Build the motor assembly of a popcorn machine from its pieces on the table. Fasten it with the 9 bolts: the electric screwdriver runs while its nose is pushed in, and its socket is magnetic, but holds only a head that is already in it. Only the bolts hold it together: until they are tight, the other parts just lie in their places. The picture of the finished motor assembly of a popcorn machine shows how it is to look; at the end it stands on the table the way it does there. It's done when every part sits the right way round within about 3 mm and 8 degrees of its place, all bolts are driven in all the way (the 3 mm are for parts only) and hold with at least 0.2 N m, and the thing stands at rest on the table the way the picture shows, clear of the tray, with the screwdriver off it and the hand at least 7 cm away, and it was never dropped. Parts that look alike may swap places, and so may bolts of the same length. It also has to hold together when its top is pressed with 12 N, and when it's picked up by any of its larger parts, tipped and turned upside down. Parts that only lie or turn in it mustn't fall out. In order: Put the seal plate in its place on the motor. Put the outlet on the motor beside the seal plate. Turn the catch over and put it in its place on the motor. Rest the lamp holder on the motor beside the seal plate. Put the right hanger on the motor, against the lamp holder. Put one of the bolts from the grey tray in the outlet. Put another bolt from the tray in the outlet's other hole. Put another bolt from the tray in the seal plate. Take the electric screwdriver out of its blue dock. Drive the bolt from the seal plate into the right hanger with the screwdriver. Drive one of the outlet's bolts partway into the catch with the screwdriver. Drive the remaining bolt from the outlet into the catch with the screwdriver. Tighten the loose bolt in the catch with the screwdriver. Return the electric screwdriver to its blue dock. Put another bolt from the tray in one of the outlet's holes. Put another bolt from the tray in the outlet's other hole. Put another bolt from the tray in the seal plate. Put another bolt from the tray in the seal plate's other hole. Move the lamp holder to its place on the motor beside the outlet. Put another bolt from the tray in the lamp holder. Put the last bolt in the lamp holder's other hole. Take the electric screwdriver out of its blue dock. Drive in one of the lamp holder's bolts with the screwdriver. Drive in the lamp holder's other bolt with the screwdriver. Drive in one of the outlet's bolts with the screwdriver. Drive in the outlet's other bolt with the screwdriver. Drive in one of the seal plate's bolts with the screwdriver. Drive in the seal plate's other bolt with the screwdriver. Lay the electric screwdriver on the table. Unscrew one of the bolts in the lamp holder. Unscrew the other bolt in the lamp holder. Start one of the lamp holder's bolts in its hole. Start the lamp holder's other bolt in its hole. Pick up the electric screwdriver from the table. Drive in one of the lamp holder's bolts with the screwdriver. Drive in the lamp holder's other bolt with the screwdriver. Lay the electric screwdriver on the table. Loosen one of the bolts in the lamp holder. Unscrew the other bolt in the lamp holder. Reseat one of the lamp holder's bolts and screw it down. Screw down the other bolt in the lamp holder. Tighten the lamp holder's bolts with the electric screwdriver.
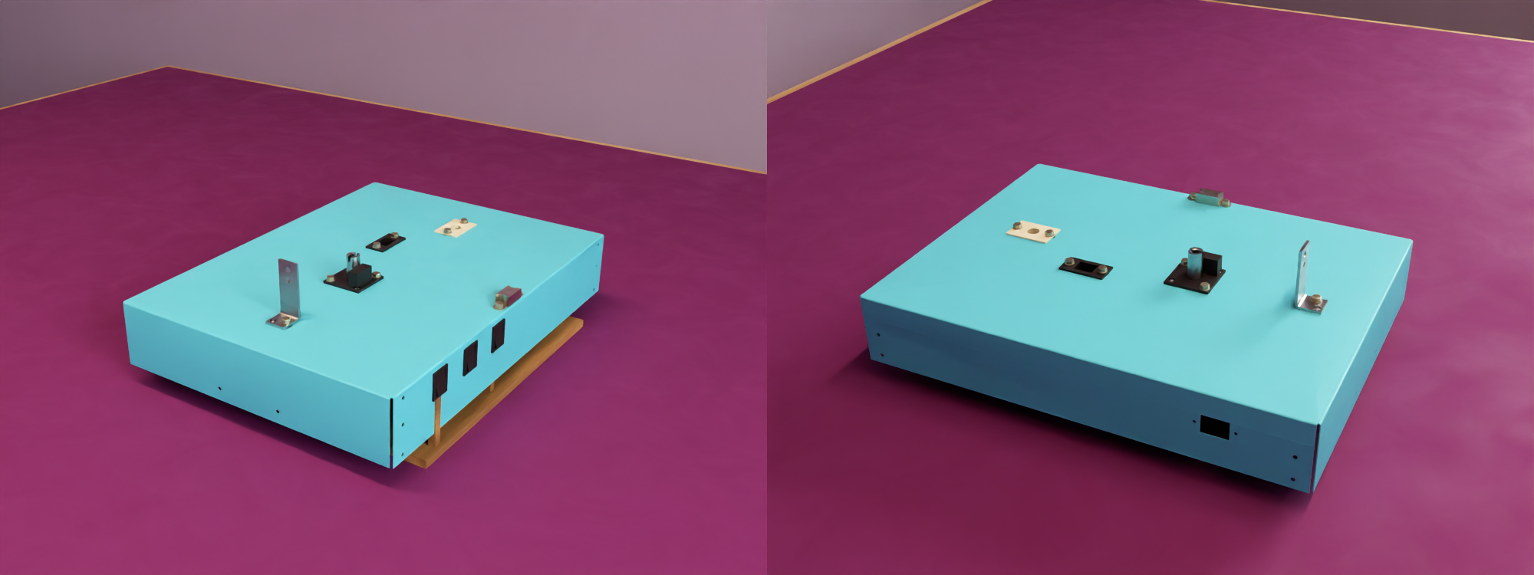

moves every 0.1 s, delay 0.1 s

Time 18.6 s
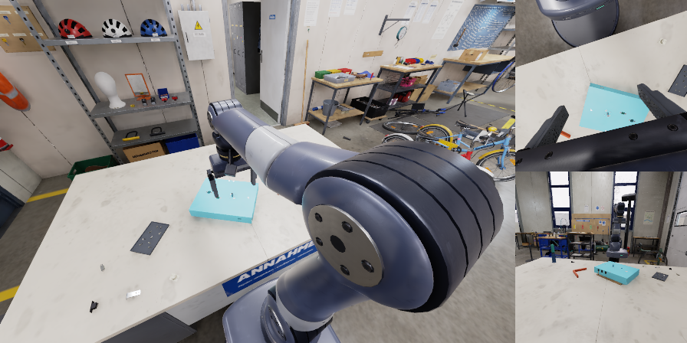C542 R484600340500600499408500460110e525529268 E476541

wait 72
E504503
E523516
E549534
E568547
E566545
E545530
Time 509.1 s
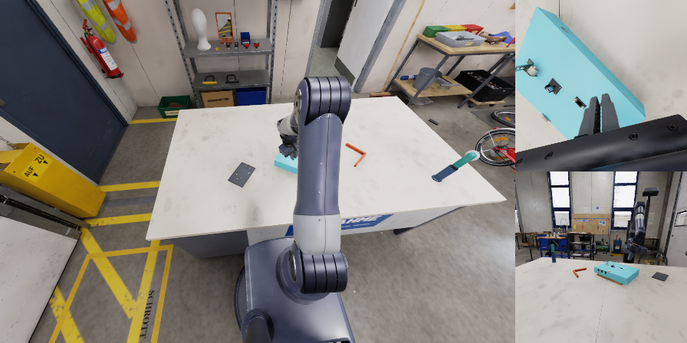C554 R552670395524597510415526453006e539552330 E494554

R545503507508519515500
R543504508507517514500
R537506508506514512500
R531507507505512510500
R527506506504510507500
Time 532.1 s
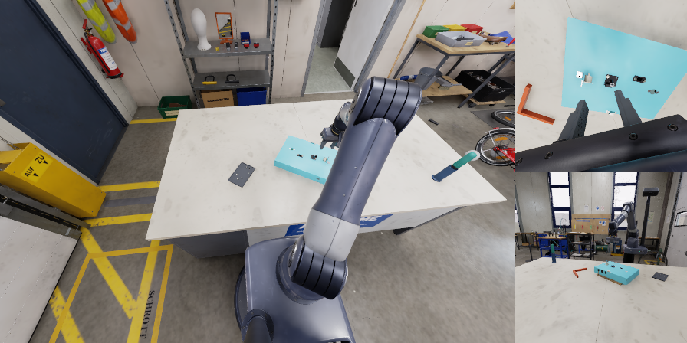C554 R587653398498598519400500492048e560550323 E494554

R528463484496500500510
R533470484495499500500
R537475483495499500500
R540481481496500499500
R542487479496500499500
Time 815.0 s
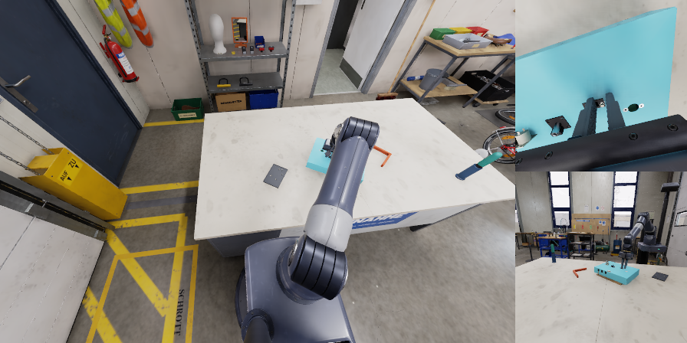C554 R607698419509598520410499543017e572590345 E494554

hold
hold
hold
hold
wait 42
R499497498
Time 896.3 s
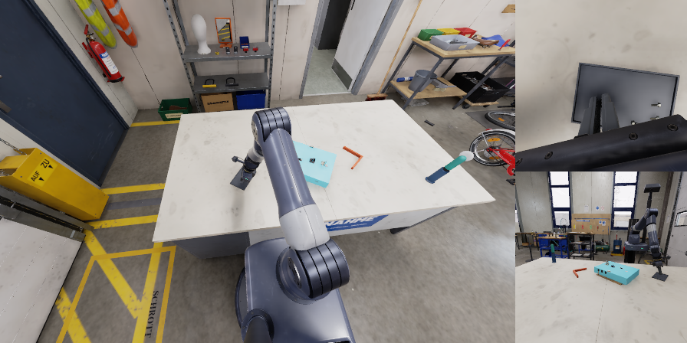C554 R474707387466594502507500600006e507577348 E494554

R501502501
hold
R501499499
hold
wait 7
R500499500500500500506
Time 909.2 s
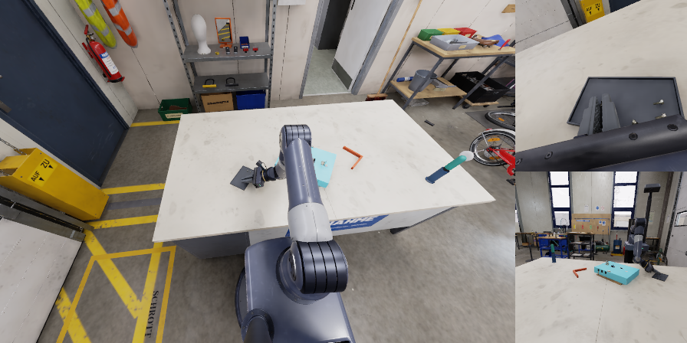C554 R475706388411546507508501600007e528598359 E494554

hold
hold
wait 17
R501493499501500499500
R502484500
R507472501502498497500
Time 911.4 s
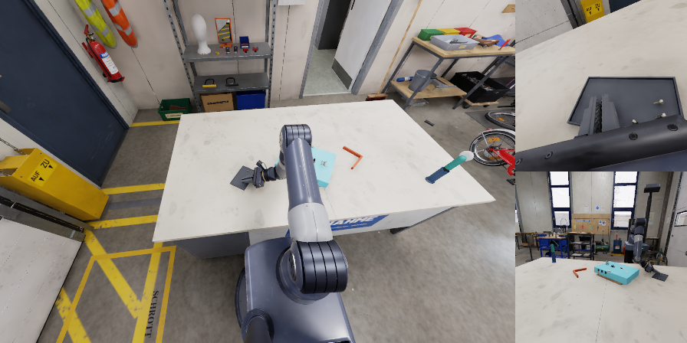C554 R475704388412546507508500600006e529595358 E494554

R515465501503495494500
R525464503505491491500
R534467504507489488500
R542473505508487485500
R548478505509486483500
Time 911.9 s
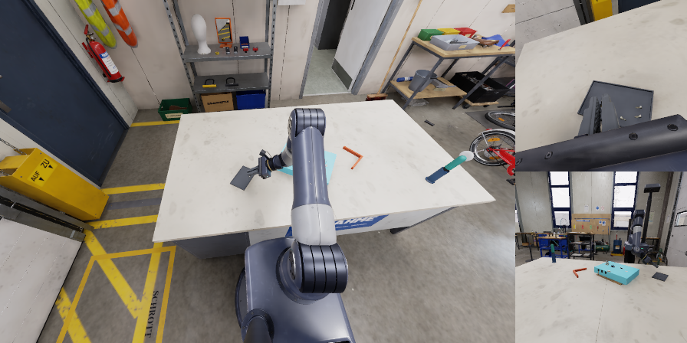C554 R486688389418557501496492600006e534578353 E494554

R550482507510485482500
R551485509511484482500
R552489510511483481500
R553493510511483480500
R555496510511483480500
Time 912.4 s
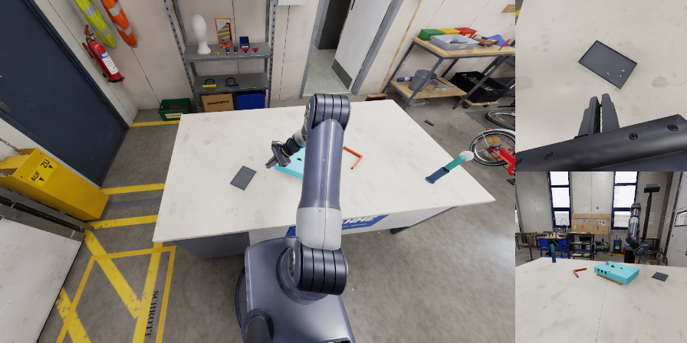C554 R516679394446584494459479589006e542563344 E494554

R554497509511483480500
R555498509511484481500
R556500511511484481500
R557501512511484480500
R554502512510485481500
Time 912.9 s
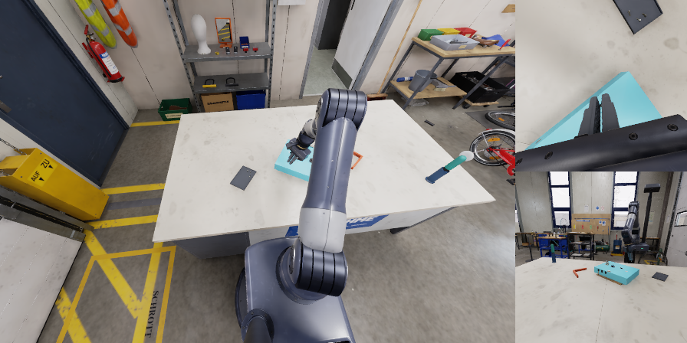C554 R543678399476597501430482569006e546560341 E494554

R552503511509486483500
R548505510508487486500
R543507508507490488500
R535509507506492490500
R524511506504494493500
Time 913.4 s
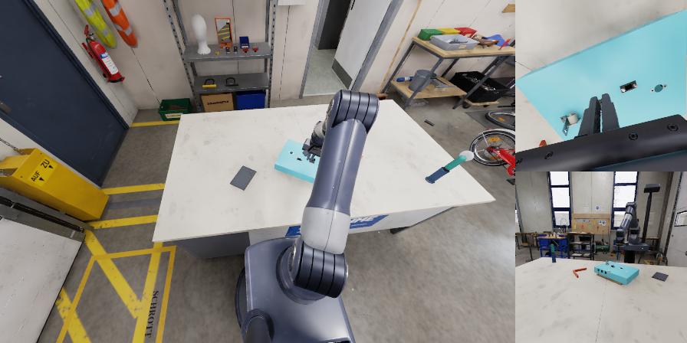C554 R570680406503599515412495548006e553561340 E494554

R514512504502497496500
R507509503
R502504501501500499500
R500500499
hold
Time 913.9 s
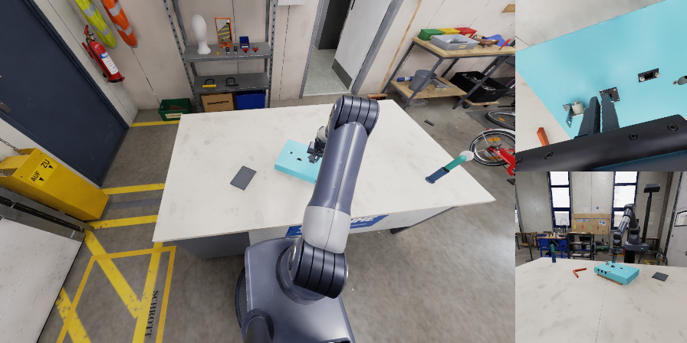C554 R578685408509598519410500543006e555565342 E494554

hold
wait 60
R499501499
R499503500
R499504500
R500504500
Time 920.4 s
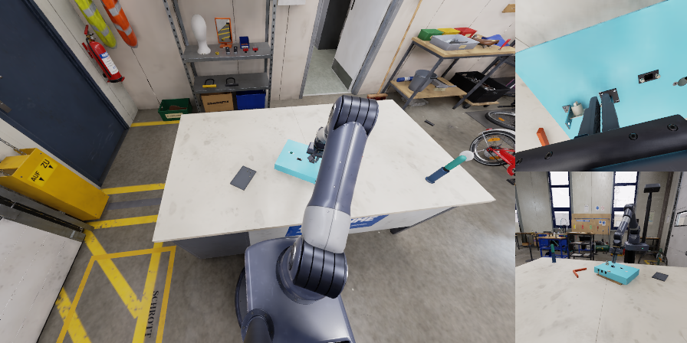C554 R577686408509598519410500543006e555565343 E494554

R500504500
R500504500
R500503500
R500503499
R500503499
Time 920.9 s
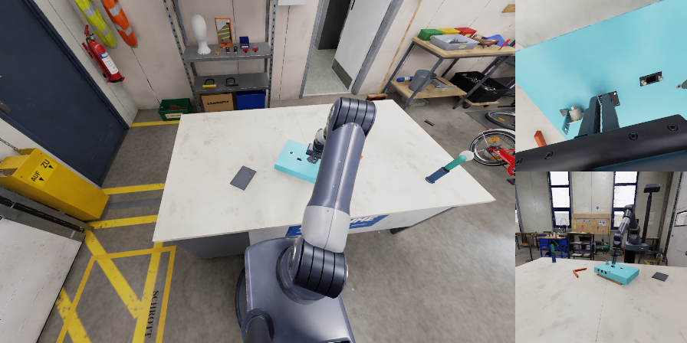C554 R577689409509598519410500543006e556567344 E494554

R500502499
hold
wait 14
R500500500
R500502499
R500503499
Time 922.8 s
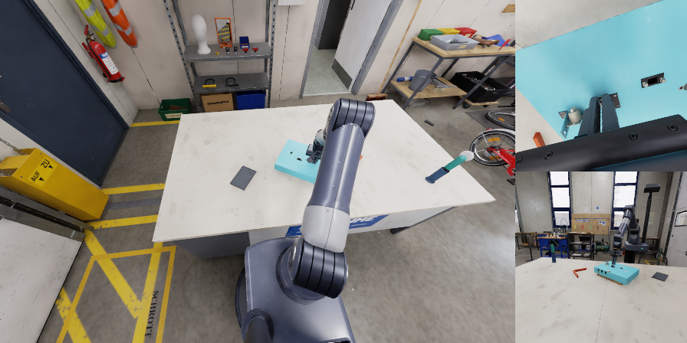C554 R577690409509598519410500543006e556568344 E494554

R500503499
R500503499
R500499499
hold
hold
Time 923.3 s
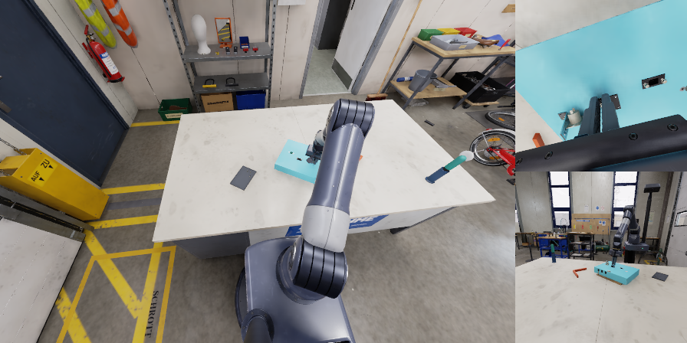C554 R577690409509598519410500543006e556569345 E494554

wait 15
R500499498
R501500497
hold
R500501499
R500501499
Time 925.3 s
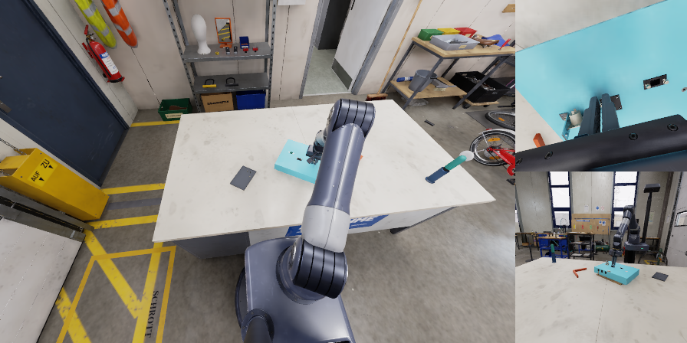C554 R578691408509598519410500543006e556568344 E494554

R500501499
R500501498
hold
R500500499
R500500499
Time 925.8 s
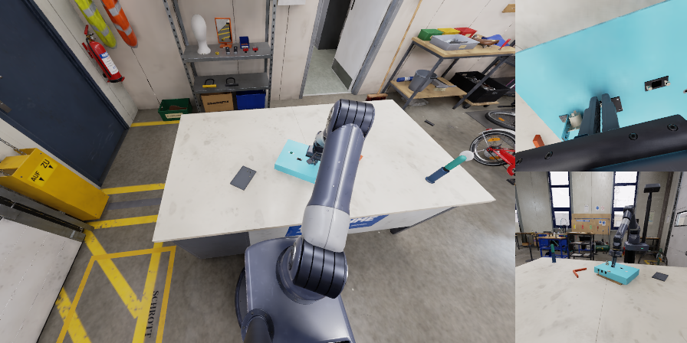C554 R578692408509598519410500543006e556569345 E494554

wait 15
R500500499
R500501500
R500501501
hold
R499500500
hold
R500500499
hold
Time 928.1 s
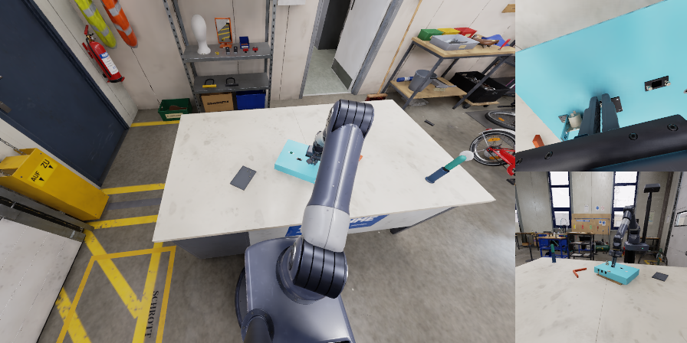C554 R578692408509598519410500543006e556569345 E494554

R501500499
R501500500
hold
R501501501
hold
R501501502
R500501501
hold
R500500500
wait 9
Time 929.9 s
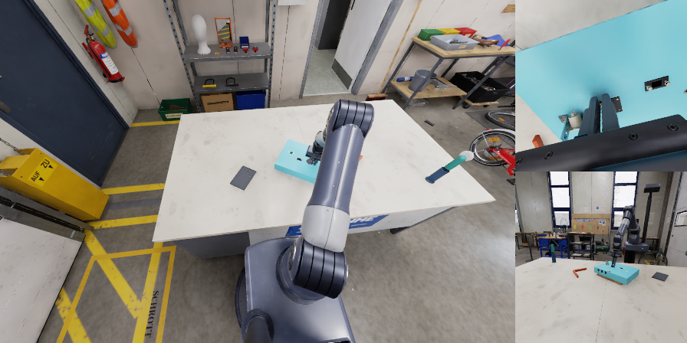C554 R578692408509598519410500543006e556569345 E494554

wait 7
R501500500500500500511
hold
hold
hold
hold
hold
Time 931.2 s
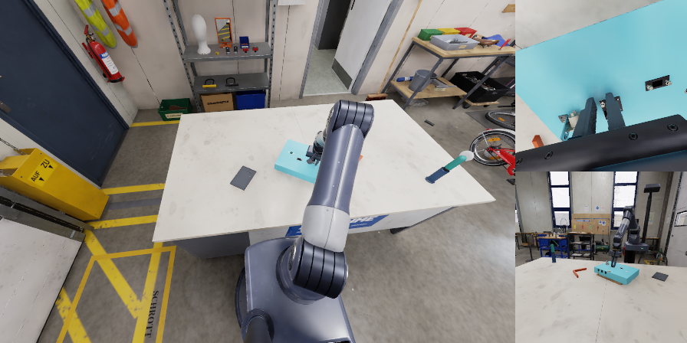C554 R578692408509598519410500543017e556570345 E494554

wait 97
R499498499
R497491498
R491483497499499501500
R476483498497498501500
R462489500495497501505
R452492499493496502500
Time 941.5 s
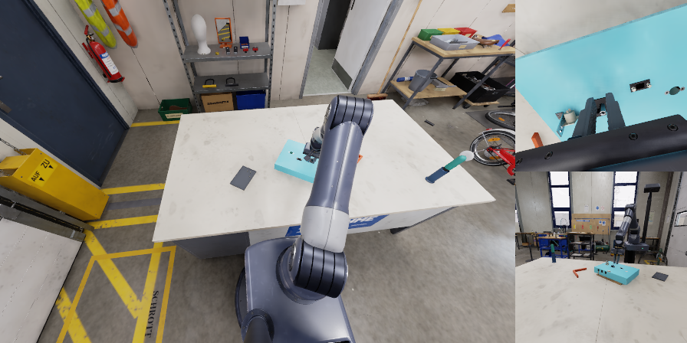C554 R570686408508598516409500541017e553566344 E494554

R450493497492495503500
R450495497491495503500
R452497497491495503500
R452498495491495503500
R449499495490494503500
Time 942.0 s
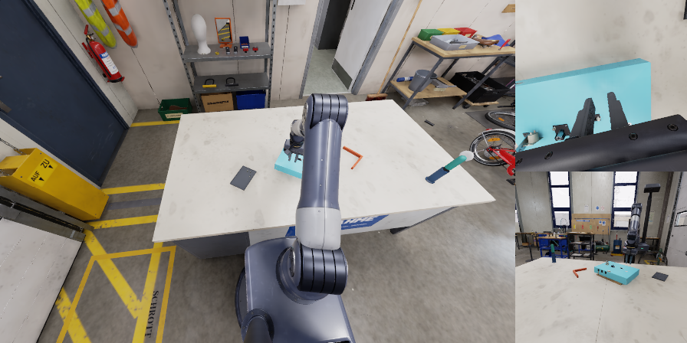C554 R544684407502600501405502532022e539565346 E494554

R447501497490494503503
R448504498490494503500
R448505498490494503496
R450507497491495503500
R451509496491495503500
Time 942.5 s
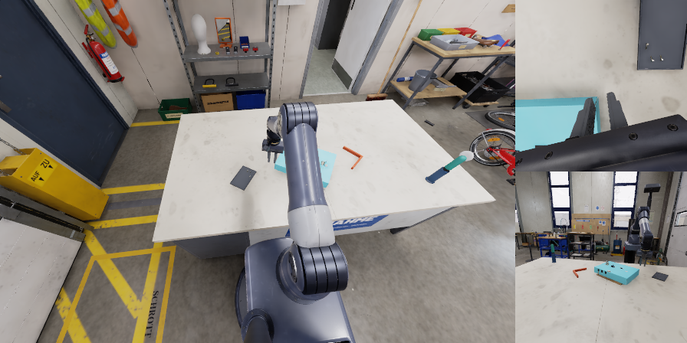C554 R512686405498598480402502520021e522576351 E494554

R452512496492495503500
R456515498493496503500
R464517499494497503500
R473521498495498502500
R482522498497498501500
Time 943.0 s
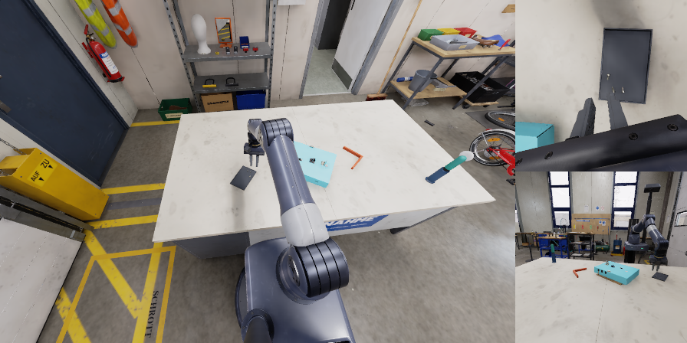C554 R490695404496594467401501513021e510594355 E494554

R491519498
R497515498
R500508498
hold
hold
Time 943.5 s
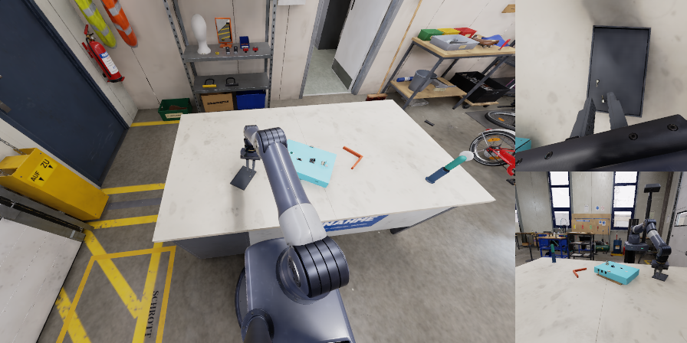C554 R487702403496594466401500512021e508600356 E494554

hold
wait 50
R501497499
R501490500500498501500
R500485501501494501504
R499489500503486502500
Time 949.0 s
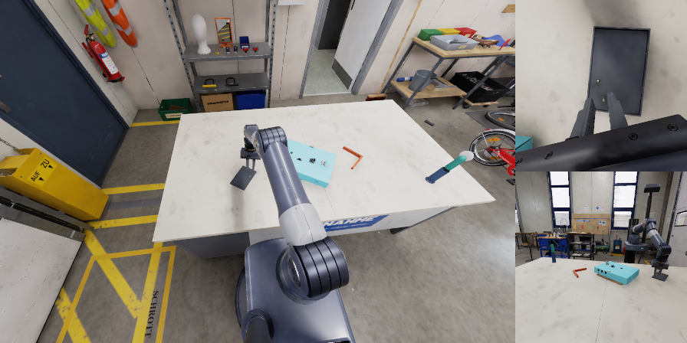C554 R487699404496594466400499509021e508597355 E494554

R498496499505479503507
R498500499506476504500
R498500500506475504500
R499500500505475504500
R498501500505475504500
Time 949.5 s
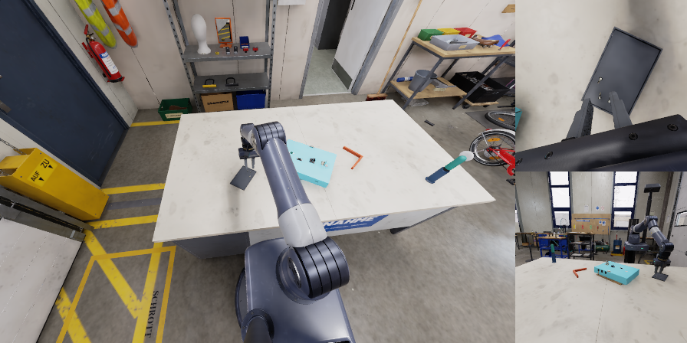C554 R486698404502597475405494468028e505592353 E494554

R498501500506476503500
R497501500506476503505
R498501500506475504500
R499501500506475504500
R498502500506475504497
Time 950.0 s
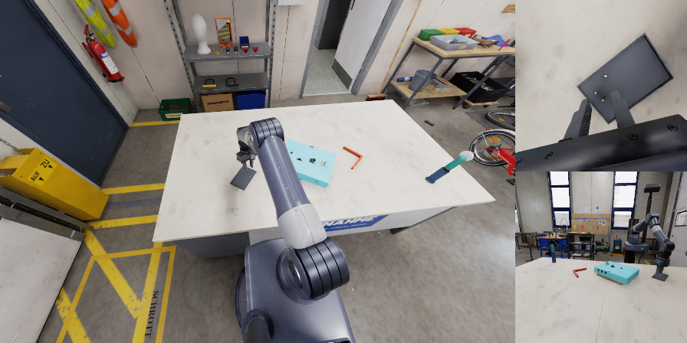C554 R485699405504599487431493428033e504586351 E494554

R497502501506476504500
R498502501505476504500
R498503501505478503500
R499507500504485502500
R499510499502492501500
